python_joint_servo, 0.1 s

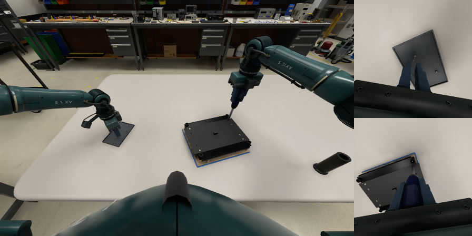R joints 86 38 -78 70 -97 98 21, 571 -270 952, 0 0 -100, 17 -99 0, 29. L joints 97 46 -125 88 -83 61 164, 495 295 799, 0 0 -100, 81 58 0, 10. Torso joints 359. Base. Head 0 45. Camera 109 0 1289, 71 0 -71, 0 -100 0
right.servo_j([1.503, 0.665, -1.366, 1.217, -1.685, 1.706, 0.372])
right.gripper.move(0.029)
left.servo_j([1.700, 0.804, -2.185, 1.530, -1.450, 1.056, 2.862])
left.gripper.move(0.010)
torso.move(0.359)
base.move(0.000, 0.000, 0.000)
head.move(0.000, 0.786)

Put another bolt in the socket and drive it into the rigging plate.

right.servo_j([1.492, 0.665, -1.369, 1.214, -1.686, 1.694, 0.369])
right.gripper.move(0.000)
left.servo_j([1.687, 0.801, -2.186, 1.521, -1.454, 1.046, 2.850])
head.move(0.002, 0.786)
